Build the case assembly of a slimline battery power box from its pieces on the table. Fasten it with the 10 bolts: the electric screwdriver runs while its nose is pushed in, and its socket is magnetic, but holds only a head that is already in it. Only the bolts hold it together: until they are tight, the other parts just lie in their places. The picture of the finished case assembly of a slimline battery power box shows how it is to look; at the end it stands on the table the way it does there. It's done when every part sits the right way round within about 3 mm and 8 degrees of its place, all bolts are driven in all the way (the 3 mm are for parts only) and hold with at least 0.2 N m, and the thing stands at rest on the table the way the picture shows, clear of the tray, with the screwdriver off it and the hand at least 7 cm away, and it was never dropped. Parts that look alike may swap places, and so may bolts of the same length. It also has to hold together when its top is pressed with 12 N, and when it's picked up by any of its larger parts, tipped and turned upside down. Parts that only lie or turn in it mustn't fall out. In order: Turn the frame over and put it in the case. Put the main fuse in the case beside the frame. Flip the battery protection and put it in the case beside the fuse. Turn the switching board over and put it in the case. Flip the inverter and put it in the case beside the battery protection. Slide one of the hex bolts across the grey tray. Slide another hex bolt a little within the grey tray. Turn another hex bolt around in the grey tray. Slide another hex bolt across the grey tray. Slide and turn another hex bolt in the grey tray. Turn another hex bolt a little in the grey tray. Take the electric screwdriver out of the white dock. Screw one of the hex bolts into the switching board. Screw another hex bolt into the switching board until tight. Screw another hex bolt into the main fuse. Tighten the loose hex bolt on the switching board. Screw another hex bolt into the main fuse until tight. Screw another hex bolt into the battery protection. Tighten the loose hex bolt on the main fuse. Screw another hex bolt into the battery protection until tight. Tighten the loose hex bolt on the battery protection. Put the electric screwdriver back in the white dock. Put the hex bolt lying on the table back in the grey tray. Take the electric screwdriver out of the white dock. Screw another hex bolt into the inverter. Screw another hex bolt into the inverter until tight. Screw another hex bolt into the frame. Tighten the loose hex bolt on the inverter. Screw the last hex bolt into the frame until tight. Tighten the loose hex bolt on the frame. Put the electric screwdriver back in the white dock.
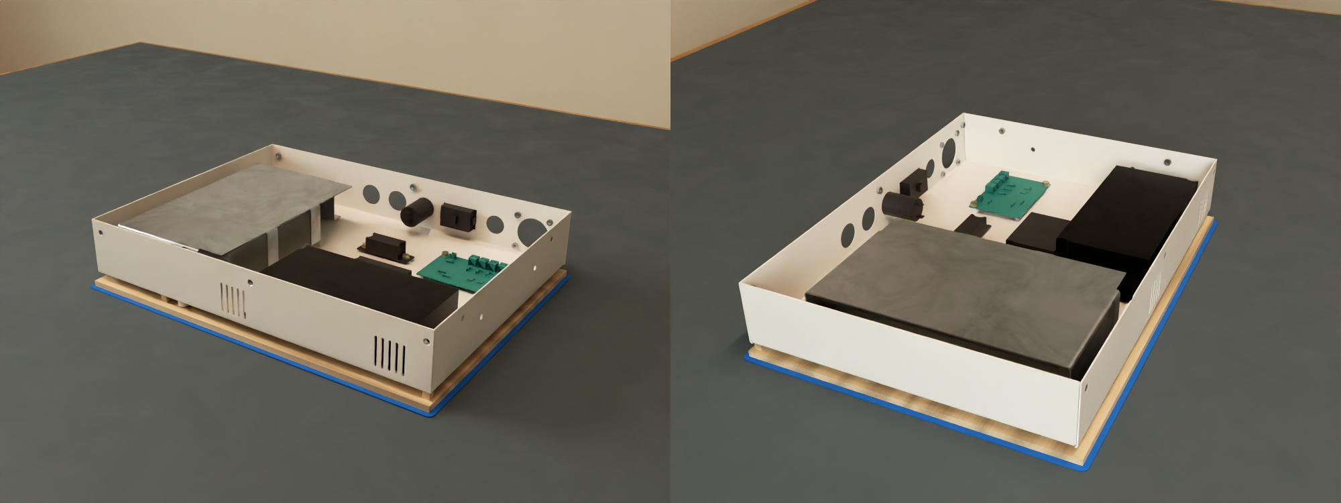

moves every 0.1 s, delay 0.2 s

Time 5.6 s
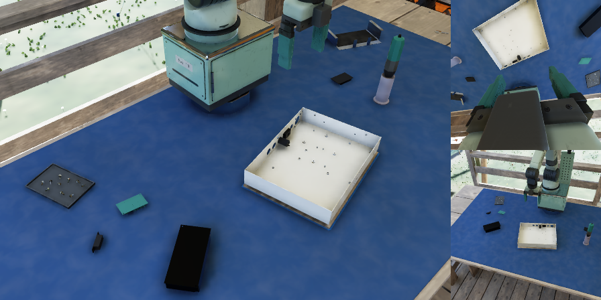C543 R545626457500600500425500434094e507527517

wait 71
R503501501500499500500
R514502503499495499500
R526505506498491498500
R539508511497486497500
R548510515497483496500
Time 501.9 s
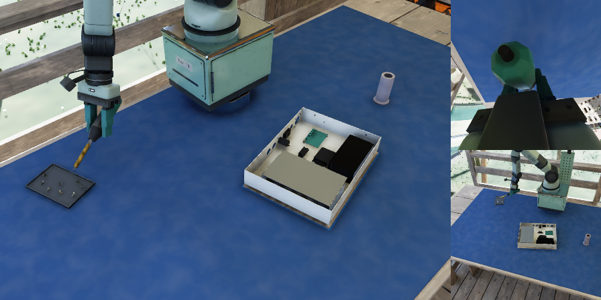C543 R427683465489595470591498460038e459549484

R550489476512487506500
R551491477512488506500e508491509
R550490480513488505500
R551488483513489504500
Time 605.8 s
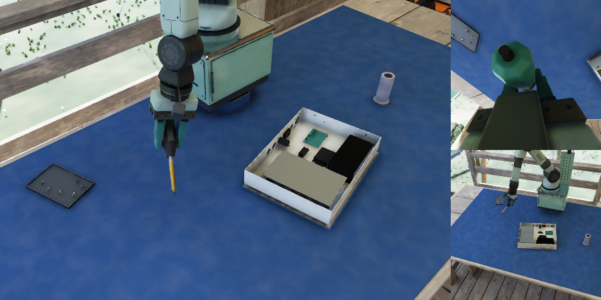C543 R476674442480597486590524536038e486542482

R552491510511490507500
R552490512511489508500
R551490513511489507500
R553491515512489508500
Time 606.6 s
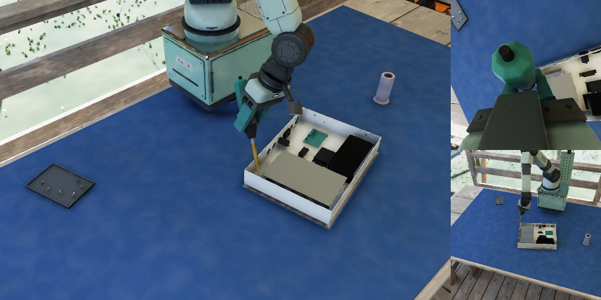C543 R521667452460591508568523570038e507548475

R545493531513489509500
R543495533514489509500
R539497532514489509500
R533505526513490509500
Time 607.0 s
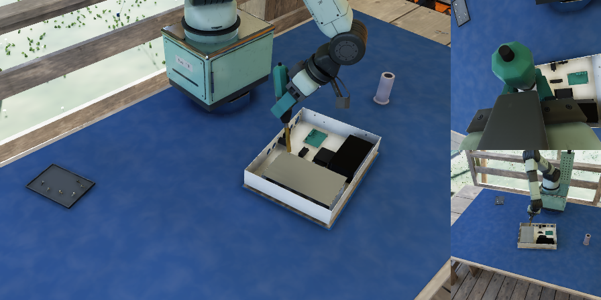C543 R541663464446582517552517584038e523556472

R526514518512490508500
R519524509512491507500
R511528501509493505500e520539486
R505526499506496503500
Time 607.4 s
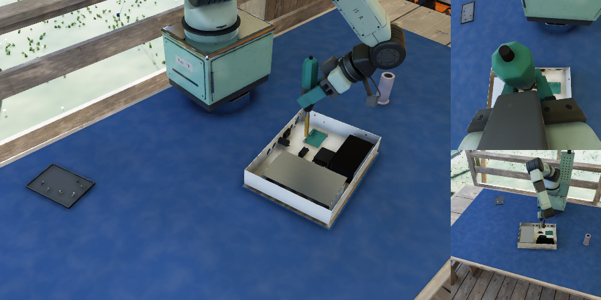C543 R554667474433571523537505593038e537571468

R502517500502498501500
R501509500
hold
hold
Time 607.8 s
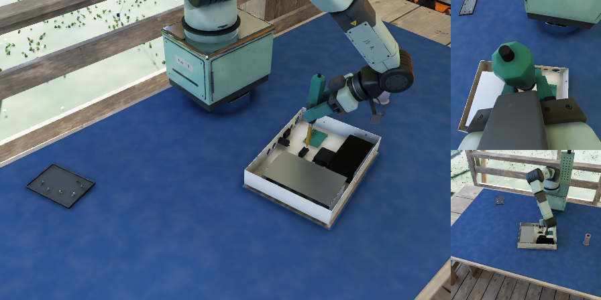C543 R557676474429566524532500595038e541580465

hold
hold
hold
hold
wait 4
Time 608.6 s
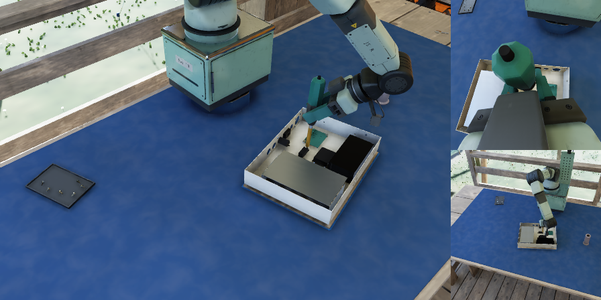C543 R557677474429566524532500595038e541580465

hold
hold
hold
hold
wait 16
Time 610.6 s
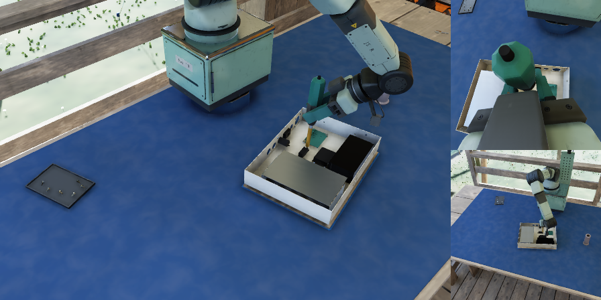C543 R557677474429566524532500595038e541580465

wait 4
R501499501
R501500501
R500501500
hold
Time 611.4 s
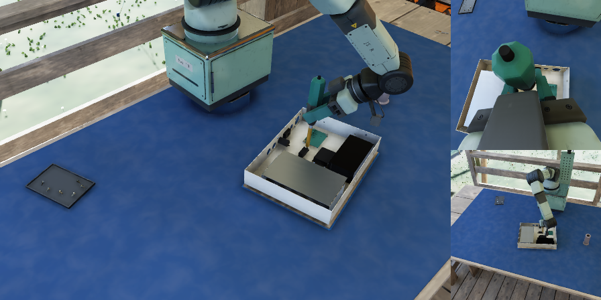C543 R557677474429566524532500595038e541580465

R500501499
R500500499
R500500499
R500500500
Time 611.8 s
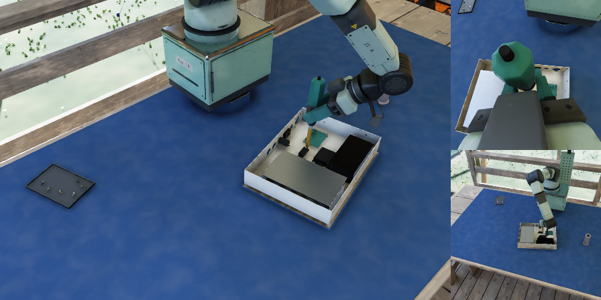C543 R557678474429566524532500595038e541581465

R500501500
R500502500
hold
hold
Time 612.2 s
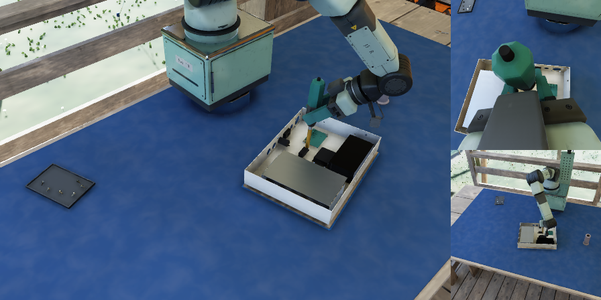C543 R556678474429566524532500595038e541581465

hold
R500499500
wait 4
R500500500
hold
R500500500
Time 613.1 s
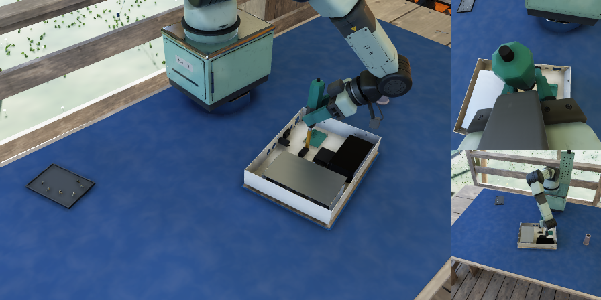C543 R556679474429566524532500595038e541581465

R500501500
hold
hold
hold
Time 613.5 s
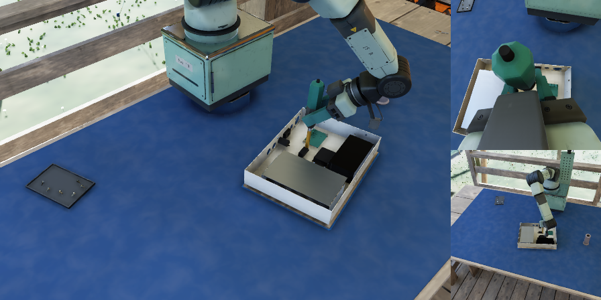C543 R556679474429566524532500595038e541582464

hold
hold
hold
hold
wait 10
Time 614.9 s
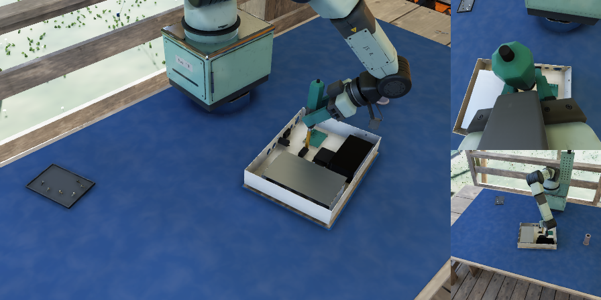C543 R556679474429566524532500595038e541582464

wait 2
R501501500
R501502500
R500504500
R500504500
R500504500
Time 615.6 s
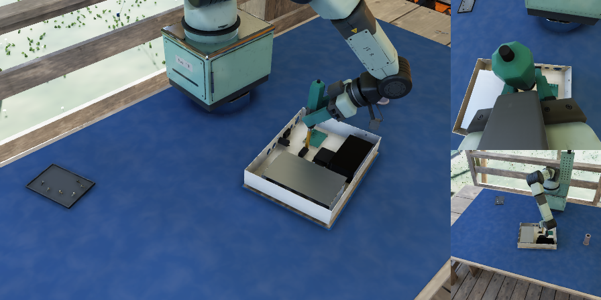C543 R556680474429566524532500595038e542582464

R500503500
hold
hold
hold
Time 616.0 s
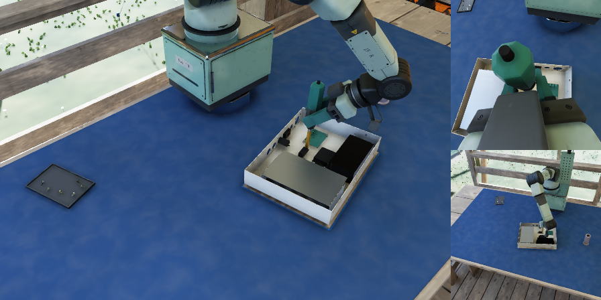C543 R556680474429566524532500595038e542583464

hold
hold
hold
hold
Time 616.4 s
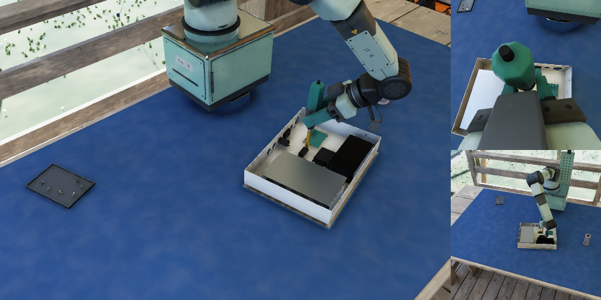C543 R556680474429566524532500595038e542583464

hold
hold
hold
hold
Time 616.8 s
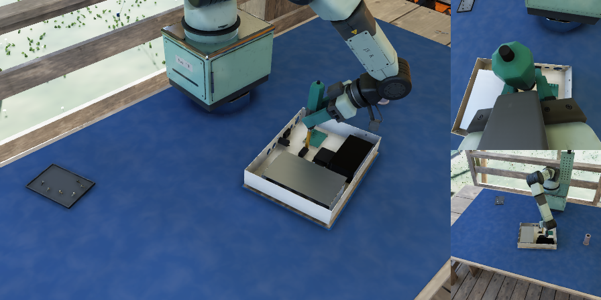C543 R556680474429566524532500595038e542583464

hold
hold
hold
hold
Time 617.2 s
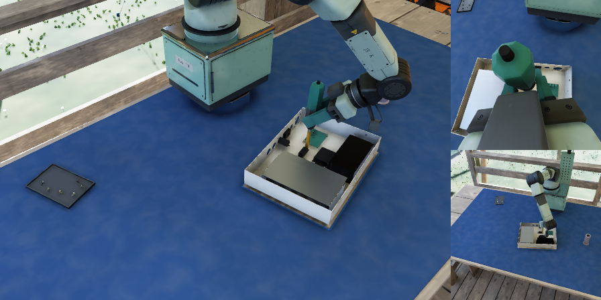C543 R556680474429566524532500595038e542583464

hold
hold
hold
R500502501
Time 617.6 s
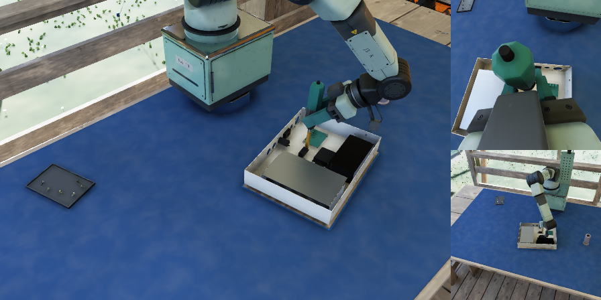C543 R556680474429566524532500595038e542583464

hold
hold
R500502500
hold
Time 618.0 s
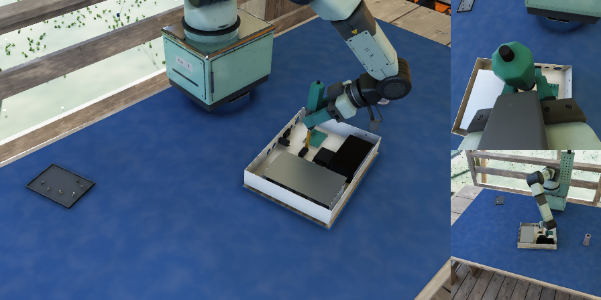C543 R556680474429566524532500595038e542583464

hold
hold
R500503500
hold
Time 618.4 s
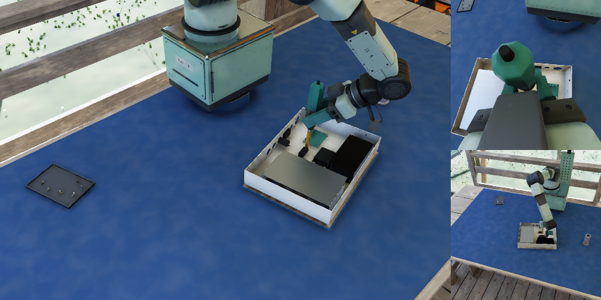C543 R556680474429566524532500595038e542583464

R500503501
hold
hold
hold
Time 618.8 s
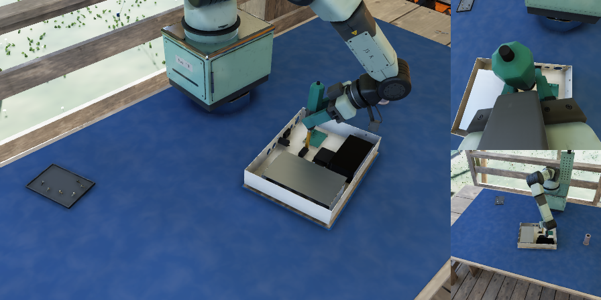C543 R556681474429566524532500595038e542583464

hold
hold
hold
hold
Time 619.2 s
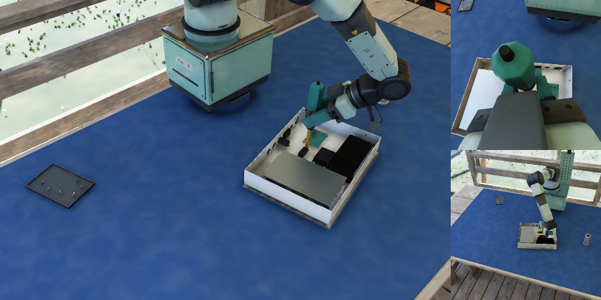C543 R556681474429566524532500595038e542583464

hold
hold
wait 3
R499500501
R499497501
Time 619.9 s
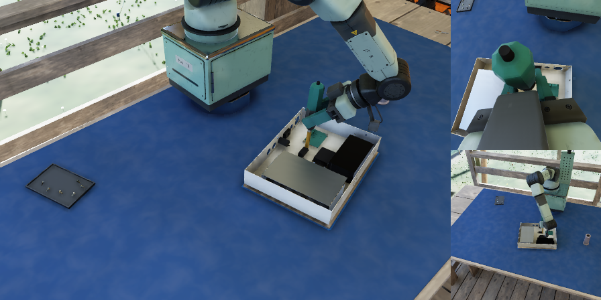C543 R556681474429566524532500595038e542583464

R499493501
R500491501
R500489500
R500491499
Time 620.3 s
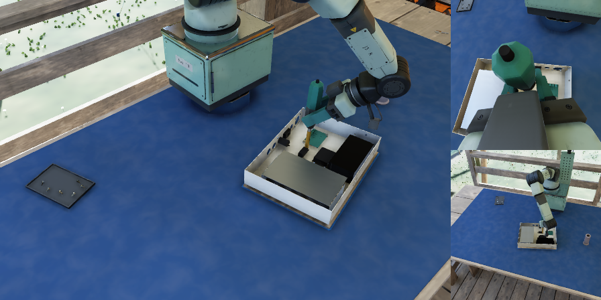C543 R556679474429567524532500595038e541581465

R500495500
hold
hold
hold
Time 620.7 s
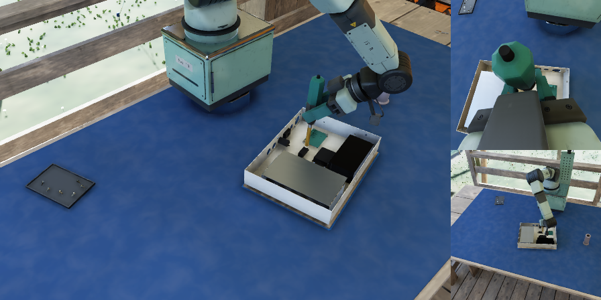C543 R556676474429566524532500595038e540580465

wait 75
R501497500
R501495500
R502487499500501501500
R501477497499503503500
R498467490497506506500
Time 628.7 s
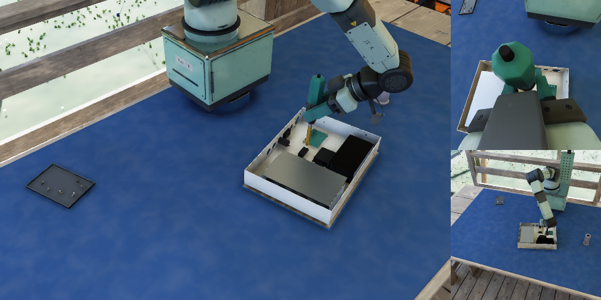C543 R556675474429566524532500595038e540578465

R494463481496509508500
R485472471494511509500
R474485462493511508500
R467496461492509507500
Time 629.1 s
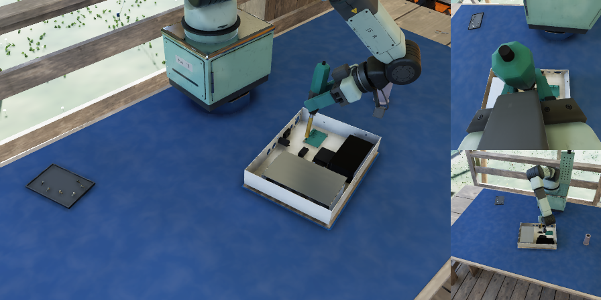C543 R555662468426561528541507591038e537573466

R464500463492508506500
R460502466491508505500
R455502468490508504500
R453502473489506502500
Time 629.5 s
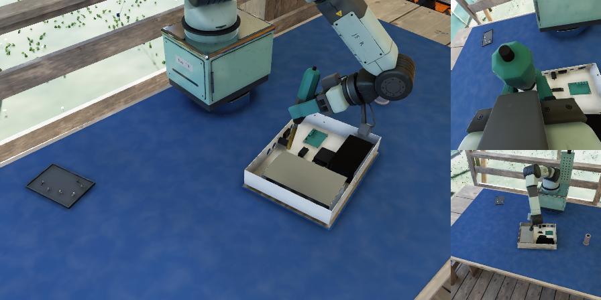C543 R540660452425557532552522582038e529573462

R450502476489506502500
R449503480489505501500
R449504484489505500500
R448504487488505499500
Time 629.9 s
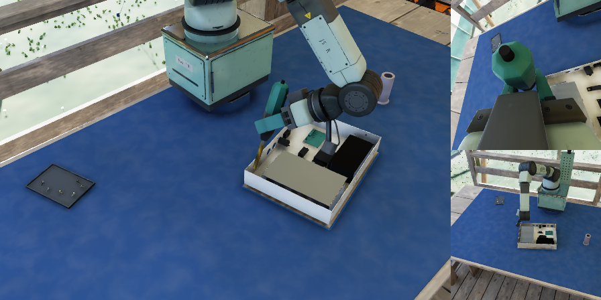C543 R520662441426560531559536572038e518568461

R448504491489504499500
R450504495489504498500
R449504497489504497500
R450503500489503497500
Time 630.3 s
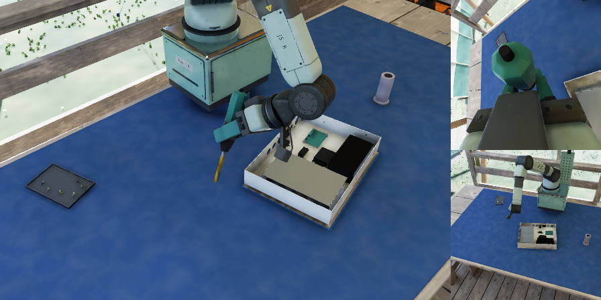C543 R498664436428565525564547561038e506562463

R449504503489503496500
R450504505489503495500
R448503507489504495500e469484515
R449503511489503495500
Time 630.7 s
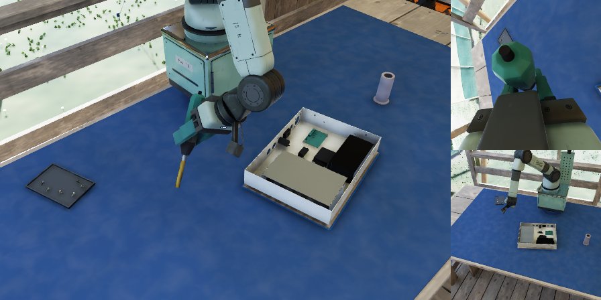C543 R476667437434573517570552549038e495554468

R449504514489503495500
R451505515489503494500
R453506515489504494500
R453506517489504493500
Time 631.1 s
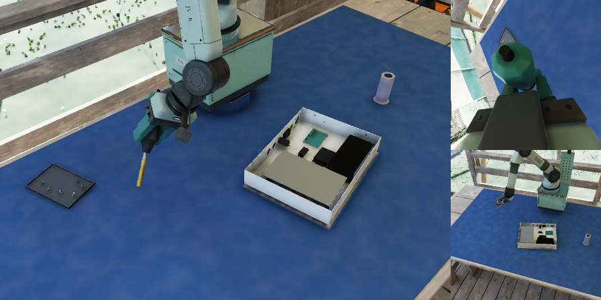C543 R454669442440580507576554537038e483548475

R454505518490504493500
R454505520490504492500
R455506520489504492500e468497518
R454506522489504491500
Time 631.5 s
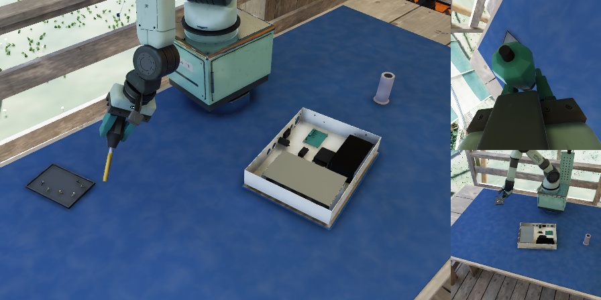C543 R433672449449586497583550524038e473546481

R455505524490505491500
R454507526489506490500
R458510526489505489500
R460516528489506488500
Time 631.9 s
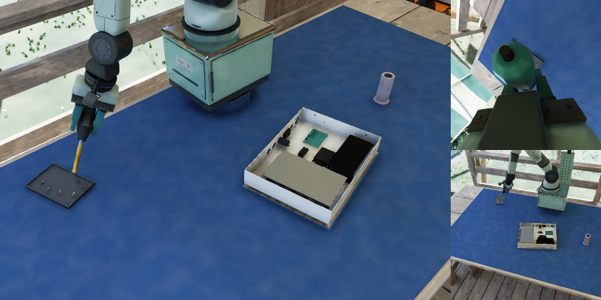C543 R414675458460591486591541510038e454546493

R465521527489507488500
R472528522490508488500
R479535516490507488500
R488536510492506490500
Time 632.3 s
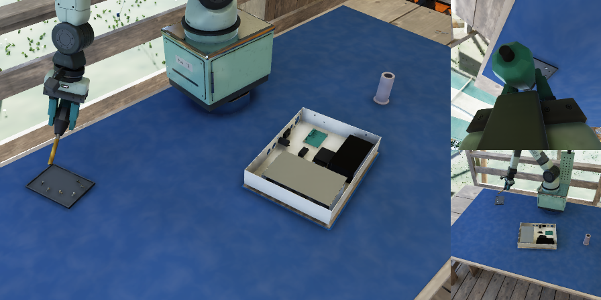C543 R398683470475593474597525496038e429555515

R492533510494505492500
R496526506496504494500
R498519503498502496500
R500511500
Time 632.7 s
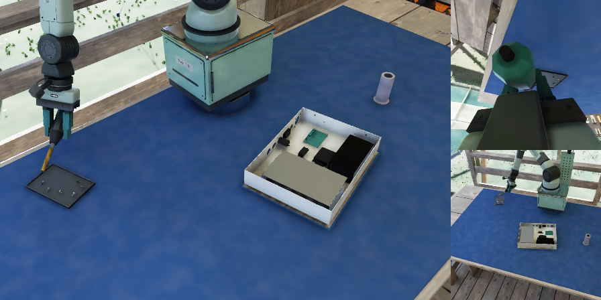C543 R393698475486593466598510486038e416571527

hold
R500499500
hold
hold
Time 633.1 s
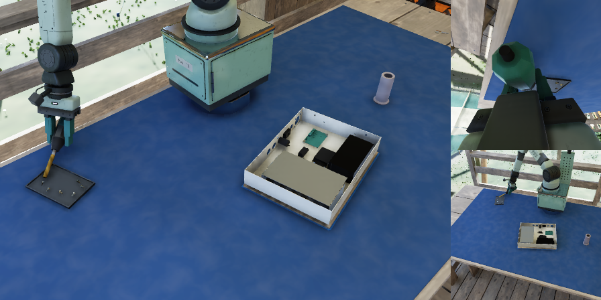C543 R393702475488593465599507484038e414574528

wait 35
R500501499
R499503496
R499502495
R499501496
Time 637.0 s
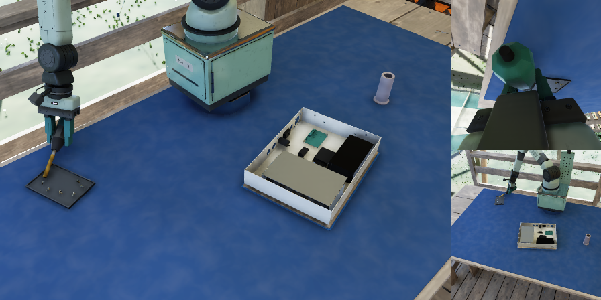C543 R393702474488593465599507484038e414574527

R499500494
R498499490
R498499487
R498499488
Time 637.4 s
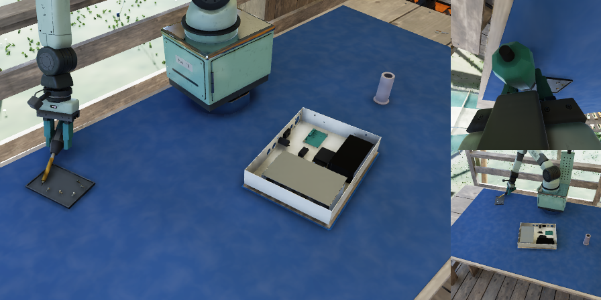C543 R392703472488593465599507484038e414575524

R498499492
R499499495
hold
R500499499
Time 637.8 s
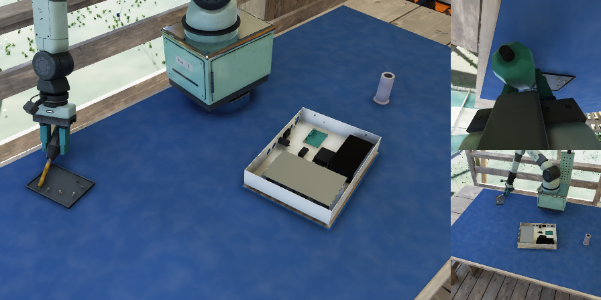C543 R391703467488593465599507484038e414575520

R500499500
R501498503
R501496507
R501495510
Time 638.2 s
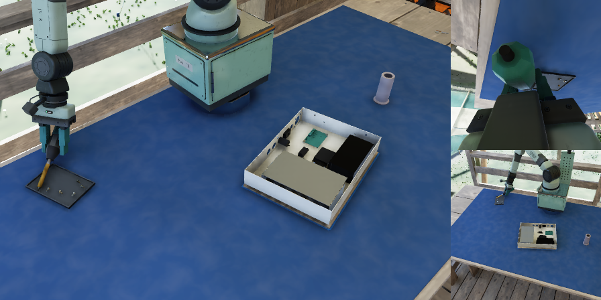C543 R391703467488593465599507485038e415575520

R501495507
R501497504
hold
hold
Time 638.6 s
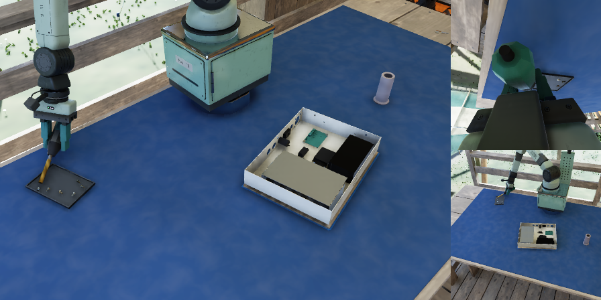C543 R392701470488593465599507485038e415573523

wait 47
R500499499
R499500498500499500500
R499500498
hold
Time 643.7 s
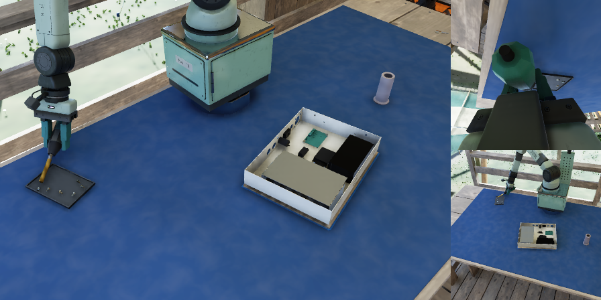C543 R392702470488593465599507485038e415574522

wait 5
R500499500
hold
hold
hold
hold
